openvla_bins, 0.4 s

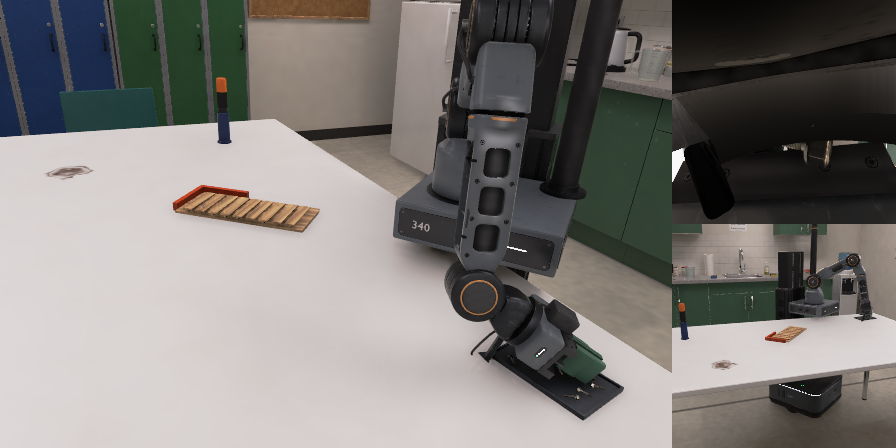R 339 191 685, 83 56 5, 21 -39 90, 6. Base. Camera 469, 3 -91 -41

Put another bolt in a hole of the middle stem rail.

129 120 125 128 128 128 0 128 128 128
